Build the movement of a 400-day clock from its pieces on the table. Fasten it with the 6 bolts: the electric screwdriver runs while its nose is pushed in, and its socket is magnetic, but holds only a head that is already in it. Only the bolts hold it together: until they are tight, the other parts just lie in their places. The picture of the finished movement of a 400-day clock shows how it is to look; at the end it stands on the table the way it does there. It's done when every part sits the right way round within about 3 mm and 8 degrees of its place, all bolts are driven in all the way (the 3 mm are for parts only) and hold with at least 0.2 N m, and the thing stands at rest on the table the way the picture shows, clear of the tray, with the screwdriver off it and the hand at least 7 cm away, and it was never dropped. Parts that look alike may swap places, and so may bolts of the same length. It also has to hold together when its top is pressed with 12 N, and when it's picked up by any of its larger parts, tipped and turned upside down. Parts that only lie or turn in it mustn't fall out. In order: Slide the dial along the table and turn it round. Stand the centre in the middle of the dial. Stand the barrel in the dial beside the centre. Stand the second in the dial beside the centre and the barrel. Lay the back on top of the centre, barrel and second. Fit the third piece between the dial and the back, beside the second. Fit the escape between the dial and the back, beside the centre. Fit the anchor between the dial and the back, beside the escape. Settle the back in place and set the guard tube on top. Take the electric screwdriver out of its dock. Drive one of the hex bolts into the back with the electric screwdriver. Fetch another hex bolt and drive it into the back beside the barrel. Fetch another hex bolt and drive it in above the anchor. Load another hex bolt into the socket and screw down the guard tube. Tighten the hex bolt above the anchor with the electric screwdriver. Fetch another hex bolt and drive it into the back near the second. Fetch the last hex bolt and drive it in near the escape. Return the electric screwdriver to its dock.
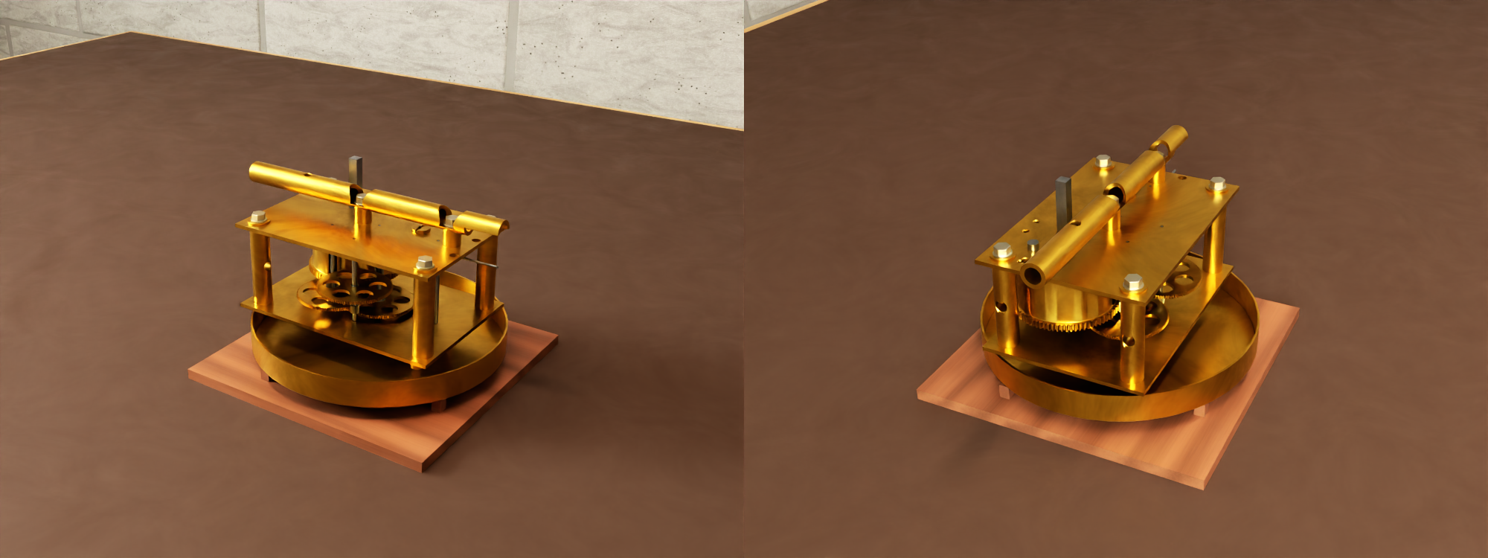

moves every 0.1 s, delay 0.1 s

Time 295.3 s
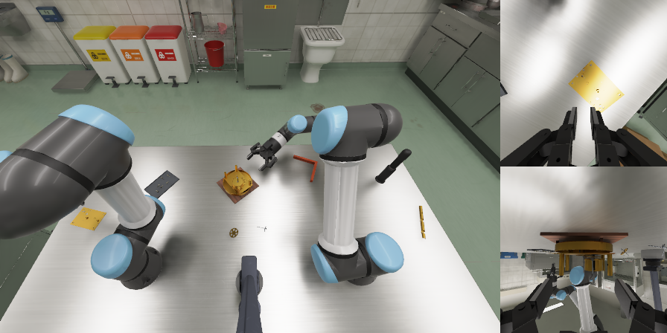C553 R505695396428534440564501423085 L322687338504600502415504448020

L498521491
L501518497
L501512500
L501505500
hold
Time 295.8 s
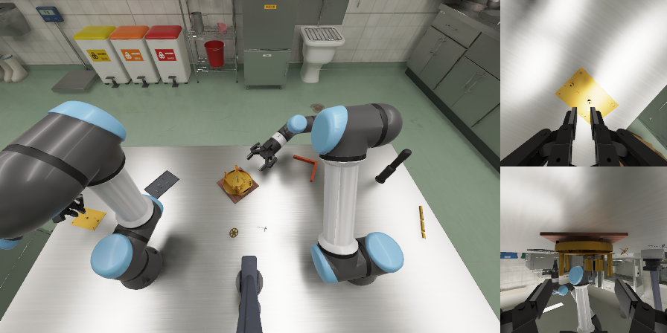C553 R505695396428534440564501423085 L321696334501600501415501447020

hold
hold
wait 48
L499502501
L496509502500501501500
L493516503
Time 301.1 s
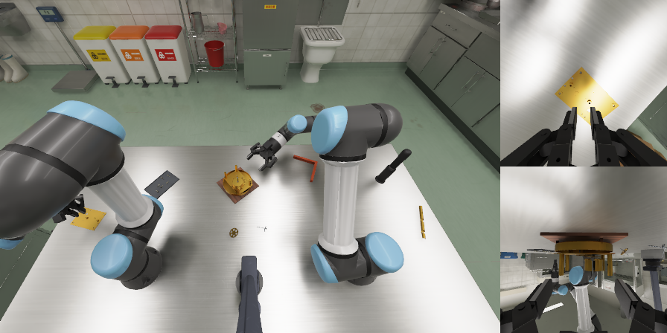C553 R505695396428534440564501423085 L321696335500600501415500447020

L492520503500501501500
L492521503
L494519502
L497516502
L499513501
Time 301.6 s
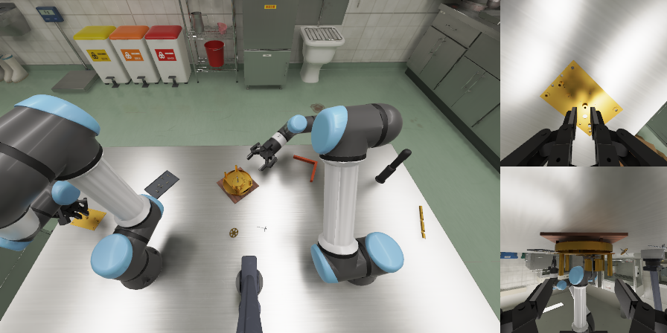C553 R505695396428534440564501423085 L317706336499600501414500448020

L500510500
L500506499
L500504500
L499502500
hold
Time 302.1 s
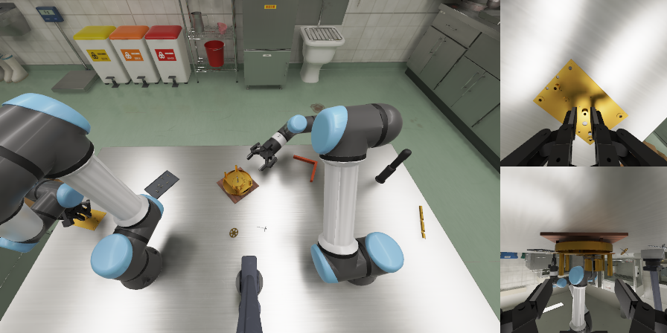C553 R505695396428534440564501423085 L317711336499600501415500448020

L500500500
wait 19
L500500500500500500480
hold
hold
hold
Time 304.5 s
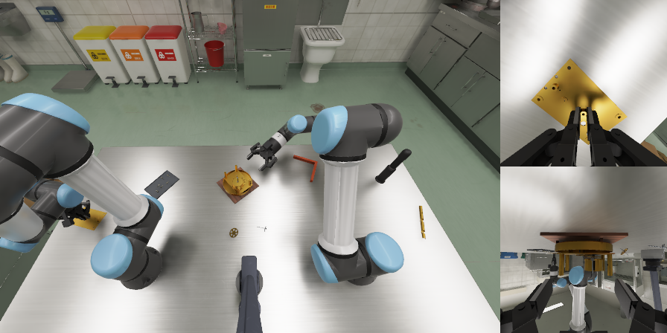C553 R505695396428534440564501423085 L317711336499600501415499448009

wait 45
L500499500
L500490500
L500479500500501501500
L502470509500507501500
L505468521500514500500
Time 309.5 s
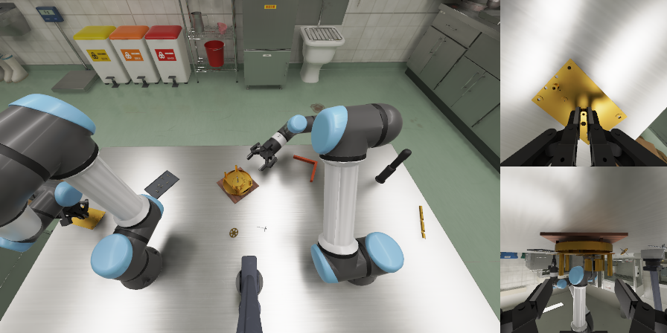C553 R505695396428534440564501423085 L317706336498600501414499449009

L511475532499521499500
L517486539499526499500
L522492541500529499500
L524492540501530499500
L527492539501530500500
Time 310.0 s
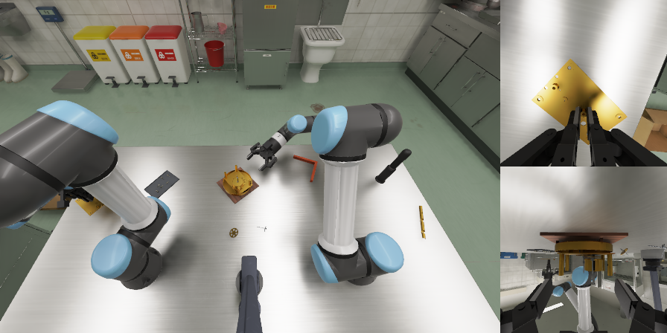C553 R505695396428534440564501423085 L324696353499600500401499487009

L530492539501530500500
L533492538501529499500
L535492538501529499500
L536492536500530499500
L538491534500530499500
